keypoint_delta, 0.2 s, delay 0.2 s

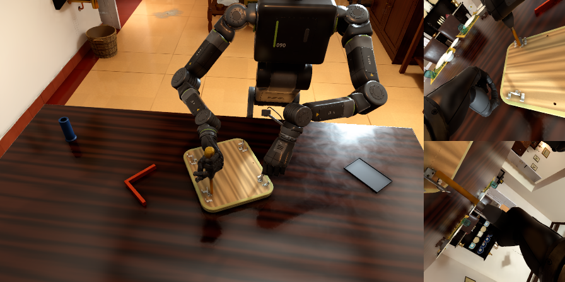R -48 758 649, -59 9 -81, 81 6 -58, 0, tips 13 54 118, 21 48 125, 5 37 118, -10 39 73, -22 37 70. L 195 844 740, 0 100 0, 59 0 81, 0, tips 18 -41 106, 20 -51 108, 7 -44 68, -10 -42 60, -21 -40 54. Base. Camera 943, -1 68 73, 100 1 0

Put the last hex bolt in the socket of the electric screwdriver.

R500497500500499500500499500t501510495i498487495m500500500r500501493l501502489 L500500500t500498500i500503498m500500500r500500500l500500500 B500500500
